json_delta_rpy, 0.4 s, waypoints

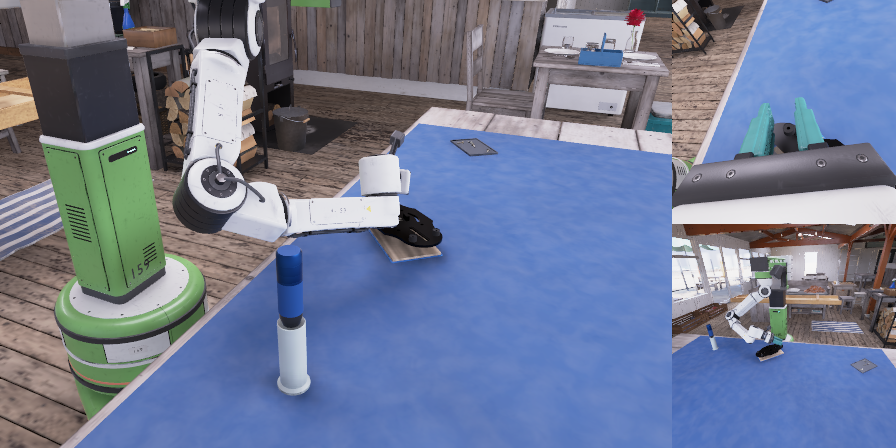R 606 192 87, -17 87 -45, 98 20 0, 28. Base. Camera 951 -876 557, -37 81 -46, 91 41 0

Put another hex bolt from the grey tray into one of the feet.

{"arm": {"position": {"x": 0.0, "y": 0.0, "z": 22.0}}, "base": {"forward": -0.1, "left": -0.5, "turn_left": 0.0}}
